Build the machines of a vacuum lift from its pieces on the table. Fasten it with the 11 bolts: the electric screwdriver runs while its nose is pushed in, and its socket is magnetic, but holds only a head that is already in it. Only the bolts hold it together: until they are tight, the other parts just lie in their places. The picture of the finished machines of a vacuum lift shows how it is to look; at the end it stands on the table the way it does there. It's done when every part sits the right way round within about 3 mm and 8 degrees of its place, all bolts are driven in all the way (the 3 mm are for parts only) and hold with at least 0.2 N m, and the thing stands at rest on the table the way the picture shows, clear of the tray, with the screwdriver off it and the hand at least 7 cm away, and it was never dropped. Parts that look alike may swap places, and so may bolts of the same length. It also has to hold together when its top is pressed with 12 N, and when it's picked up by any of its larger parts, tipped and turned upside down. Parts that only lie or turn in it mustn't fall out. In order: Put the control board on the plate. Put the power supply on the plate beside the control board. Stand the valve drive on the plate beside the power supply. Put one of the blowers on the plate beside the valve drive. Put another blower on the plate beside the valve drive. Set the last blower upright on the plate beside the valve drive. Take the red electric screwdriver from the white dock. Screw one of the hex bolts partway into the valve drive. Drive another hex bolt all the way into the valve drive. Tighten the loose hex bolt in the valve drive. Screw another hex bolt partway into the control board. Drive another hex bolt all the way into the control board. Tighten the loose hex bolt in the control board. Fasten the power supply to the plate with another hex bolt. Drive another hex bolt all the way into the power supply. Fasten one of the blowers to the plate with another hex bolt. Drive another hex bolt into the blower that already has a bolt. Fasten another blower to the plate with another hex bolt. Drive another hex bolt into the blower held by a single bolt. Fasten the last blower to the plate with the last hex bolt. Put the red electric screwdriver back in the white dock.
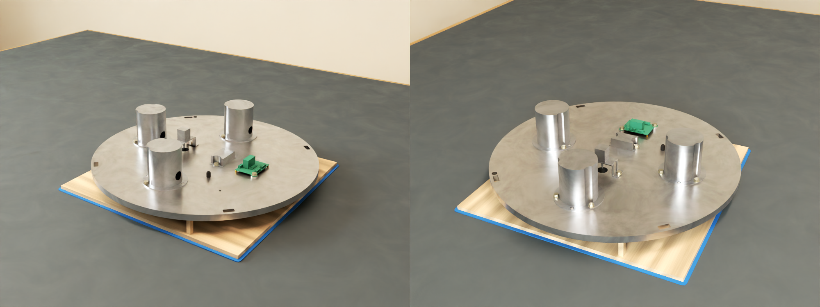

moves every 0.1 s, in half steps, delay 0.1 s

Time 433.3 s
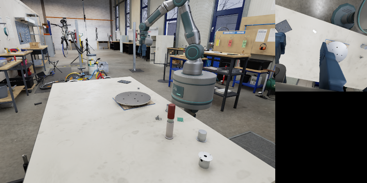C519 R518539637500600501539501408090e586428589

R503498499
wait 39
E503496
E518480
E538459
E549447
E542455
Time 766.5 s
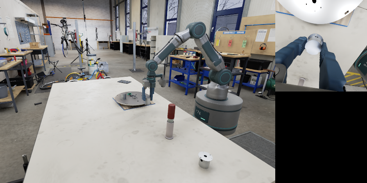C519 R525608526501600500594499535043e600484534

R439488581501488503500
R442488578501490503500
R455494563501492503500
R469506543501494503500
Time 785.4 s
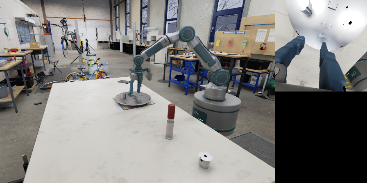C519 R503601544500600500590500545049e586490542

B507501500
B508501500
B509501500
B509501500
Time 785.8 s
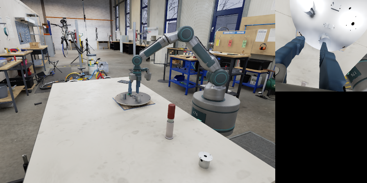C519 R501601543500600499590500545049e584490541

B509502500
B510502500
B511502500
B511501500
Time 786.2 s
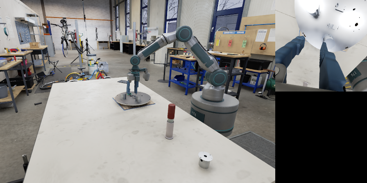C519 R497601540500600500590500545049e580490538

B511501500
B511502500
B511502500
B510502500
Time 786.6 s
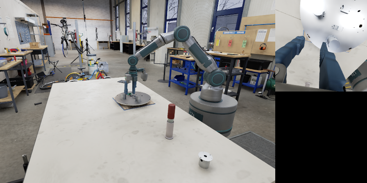C519 R493601539500600499590500545049e577490536

B510501500
B510501500
B510501500
B510502500
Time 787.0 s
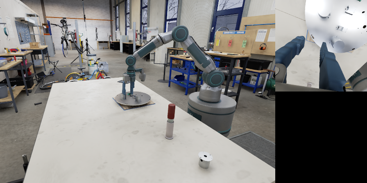C519 R490601536500600500590500545049e573490534

B509502500
B508501500
B508501500
B507501500
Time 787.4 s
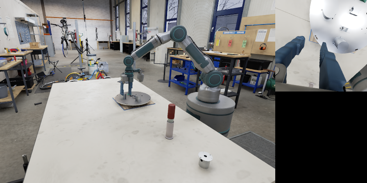C519 R486601534500600500590500545049e569490532

B506501500
B505501500
B505501500
B504500500
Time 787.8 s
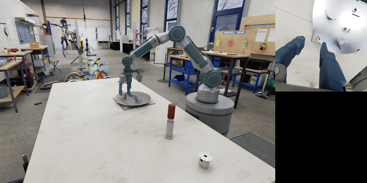C519 R484601533500600500590500545049e567490530

hold
B501500500
hold
hold
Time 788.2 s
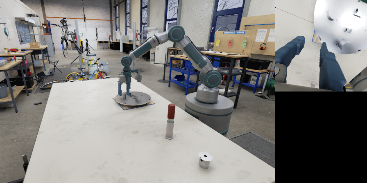C519 R483601532500600499590500545049e566490530

hold
hold
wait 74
R504496497500500500518
R507484490
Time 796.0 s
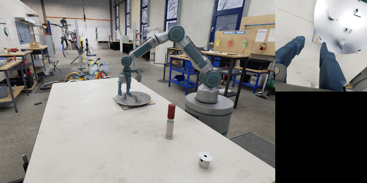C519 R483601532500600499590500545049e566490530

R512470481
R523446467
R534428454500498500500
R542436434496496498500
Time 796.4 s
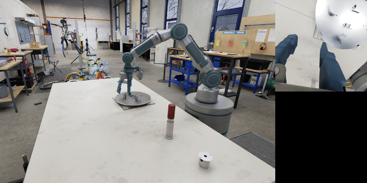C519 R486594527500600500589501545067e570486528

R545460415496492496500
R548482403495490493500
R552492399493490492500
R554496400491488492500
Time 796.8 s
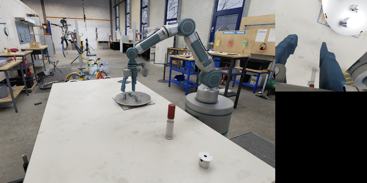C519 R495586509503600497587499550067e578480522

R554500400491488492500
R552500401493488493500
R550498401492488495500
R548496405490488493500
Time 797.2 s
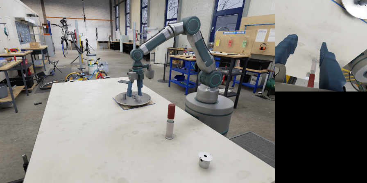C519 R506586487508599492582498557067e582478515

R547498406490488493500
R546502405492488491500
R551504403491490493500
R553502401491490492500
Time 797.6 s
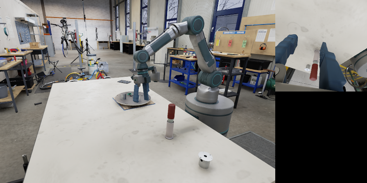C519 R516587467514598488576497565067e585478508

R554498402491488492500
R552498402491488492500
R550498402491488495500
R549498400491488494500
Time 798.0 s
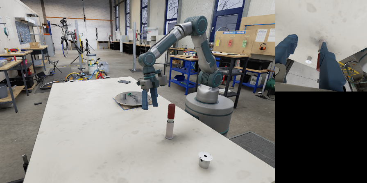C519 R529587443520597484570497572067e587480498

R549498399490490493500
R548496400490490493500
R550492401490488492500
R549490401491488492500
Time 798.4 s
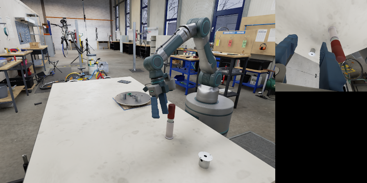C519 R538587424526595481564498577067e587482491

R547492404491488492500
R552498408491490495500
R562508416491490494500
R578526437494492495500
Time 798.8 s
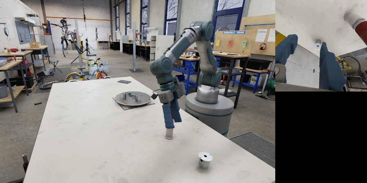C519 R549586403532592479557499582067e588487481

R589546461495496496500
R591556485
R585556502497500499500
R562548507
